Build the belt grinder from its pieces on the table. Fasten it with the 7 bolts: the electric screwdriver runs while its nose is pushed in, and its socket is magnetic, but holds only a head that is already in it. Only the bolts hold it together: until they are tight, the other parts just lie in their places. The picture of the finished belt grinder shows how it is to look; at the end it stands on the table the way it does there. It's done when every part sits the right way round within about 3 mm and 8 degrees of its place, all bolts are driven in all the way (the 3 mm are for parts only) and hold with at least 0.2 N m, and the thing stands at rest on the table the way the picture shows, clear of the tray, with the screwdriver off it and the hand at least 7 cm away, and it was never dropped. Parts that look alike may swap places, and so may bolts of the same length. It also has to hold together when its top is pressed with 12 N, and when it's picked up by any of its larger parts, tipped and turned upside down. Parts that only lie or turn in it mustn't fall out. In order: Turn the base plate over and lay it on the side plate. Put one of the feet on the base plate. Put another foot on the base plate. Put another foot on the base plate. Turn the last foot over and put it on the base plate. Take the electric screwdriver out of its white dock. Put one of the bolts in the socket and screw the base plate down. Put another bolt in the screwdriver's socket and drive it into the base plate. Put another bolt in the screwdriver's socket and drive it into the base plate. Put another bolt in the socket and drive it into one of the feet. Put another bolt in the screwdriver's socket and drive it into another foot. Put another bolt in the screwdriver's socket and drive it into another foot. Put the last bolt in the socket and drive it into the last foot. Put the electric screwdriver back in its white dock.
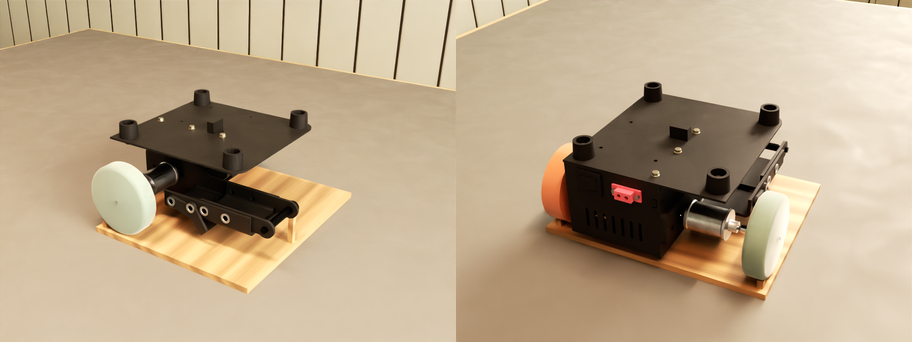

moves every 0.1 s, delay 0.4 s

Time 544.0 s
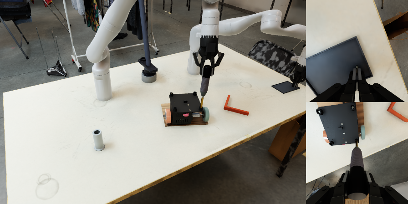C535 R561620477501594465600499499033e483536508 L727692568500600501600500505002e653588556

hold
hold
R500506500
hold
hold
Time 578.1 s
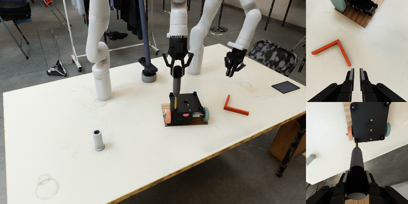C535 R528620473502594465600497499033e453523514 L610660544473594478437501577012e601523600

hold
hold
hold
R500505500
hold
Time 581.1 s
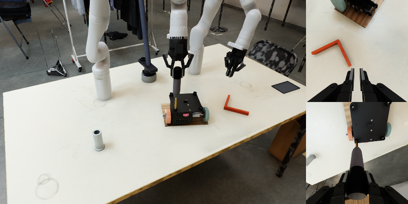C535 R529621473502594465600497499033e453523513 L610660544473594478437501577012e601523600

hold
R500505500
hold
hold
hold
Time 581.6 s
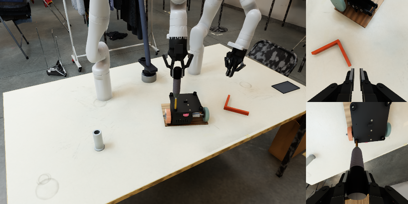C535 R528621473503594465600497499033e453523514 L610660544473594478437501577012e601523600

hold
hold
hold
hold
hold
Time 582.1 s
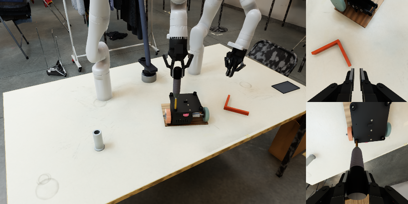C535 R529621473503594465600497499033e453523513 L610660544473594478437501577012e601523600

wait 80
R500503500
R500501500
R499497501
R499493501
R498487500
R495481498501502501500
R488481494500505500500
R478487489500509500500
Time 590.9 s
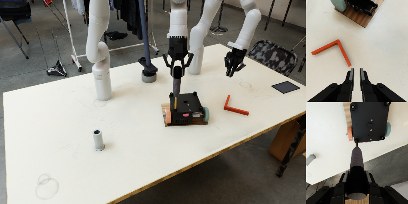C535 R528620474503594465600497499033e453523514 L610660544473594478437500577012e601523600

R468491484500513500500
R461495480500516501500
R457497478500517500500
R454498478500518500500
R453499478500518501500
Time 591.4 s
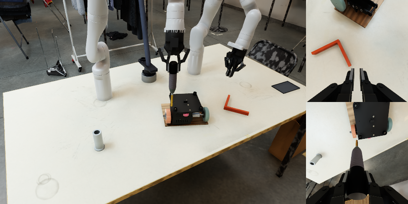C535 R522613471499594466599497490033e449522516 L610660544473594478437501577012e601523600

R453501480500518501500
R454501480500518501500
R454501480500518501500
R454501479500518501500
R453500479500518500500
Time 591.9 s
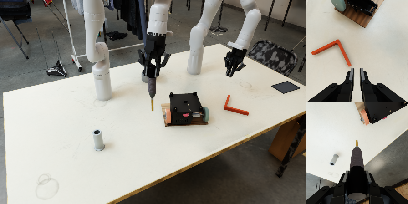C535 R498612460488594468591498460033e441520520 L610660544473594478437501577012e601523600

R453500478500518500500
R454500478500518501500
R454500478500518501500
R455500478500518501500
R457501479500517500500
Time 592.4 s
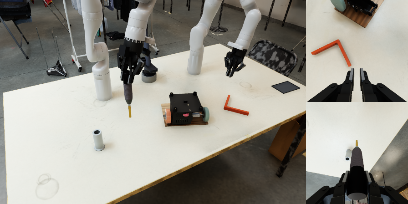C535 R474613449478594474573498432033e437519522 L610660544473594478437501577012e601523600

R461504481500515500500
R469508485499512501500
R479513490499509501500
R489518495
R494521498500502500500
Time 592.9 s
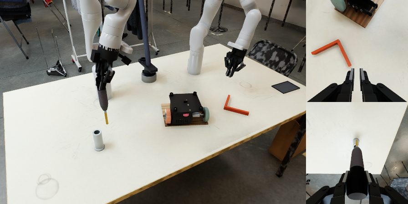C535 R450614438471594483548499413033e436520518 L610660544473594478437501577012e601523600

R499525500
R500526500
R502527501
R502526501
R502523501
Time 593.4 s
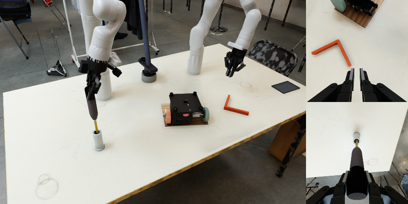C535 R442623434468594486538499408033e437521513 L610660544473594478437501577012e601523600

R502519500
R502513500
R501508500
hold
hold
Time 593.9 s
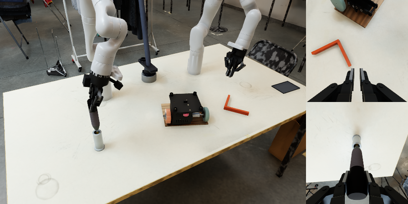C535 R442637435468594486538499408033e439523507 L610660544473594478437501577012e601523600

hold
hold
R500499500
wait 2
R500500500
R499501500
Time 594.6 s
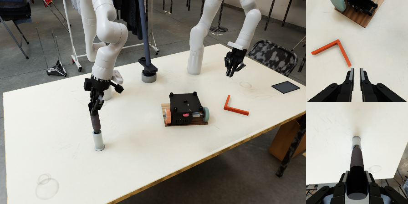C535 R443641434469594486538499408033e440523505 L610660544473594478437500577012e601523600

R499503501
R499504500
R499504500
R500504500
R500504500
R501504500
R501505500
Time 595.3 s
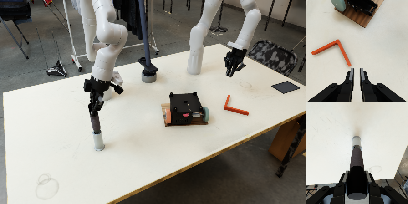C535 R442642435468594486538499408033e440523504 L610660544473594478437501577012e601523600

R500499500
hold
hold
hold
R501499500
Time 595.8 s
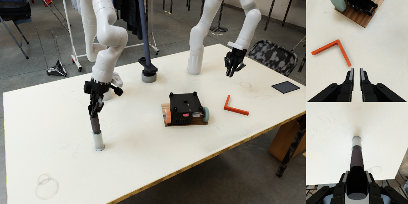C535 R442644434468594486538499408033e440524503 L610660544473594478437501577012e601523600

hold
R501500500500500500527
hold
hold
hold
hold
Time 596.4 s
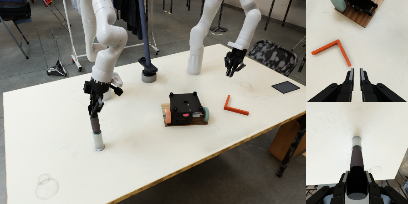C535 R442643434468594486538499408033e440524503 L610660544473594478437500577012e601523600

hold
hold
hold
hold
hold
hold
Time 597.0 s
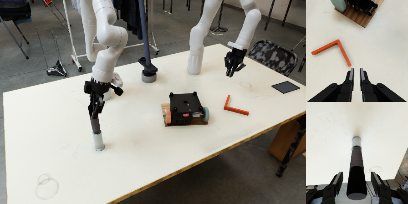C535 R442644434468594486538499408060e440524503 L610660544473594478437501577012e601523600

hold
R501497501
R502494501
R505488501
R506483502
R508475504
R510471505
R511470505
R509472505
R507477504
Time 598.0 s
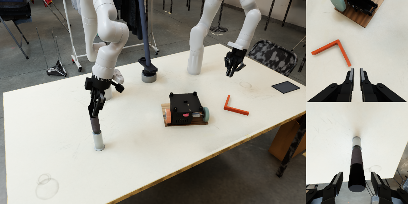C535 R444639435468594486538499408060e440523506 L610660544473594478437500577012e601523600

R506483502
R503492501
hold
hold
hold
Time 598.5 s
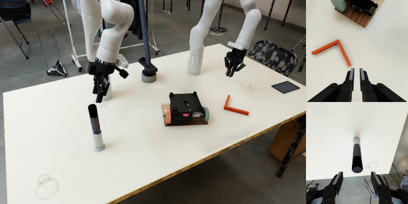C535 R448624438468594485538498408060e438521513 L610660544473594478437500577012e601523600

hold
hold
hold
hold
hold
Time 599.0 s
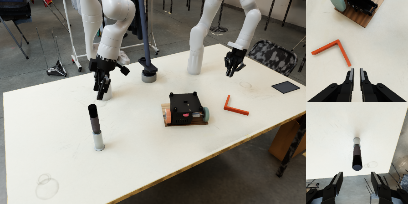C535 R449622438468594486538499408060e438521513 L610660544473594478437501577012e601523600

hold
hold
hold
hold
hold
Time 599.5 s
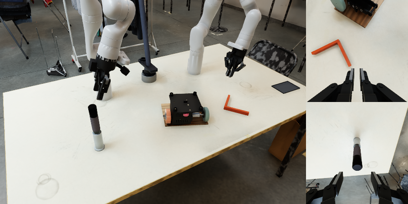C535 R449622438468594486538499408060e438521513 L610660544473594478437501577012e601523600

done
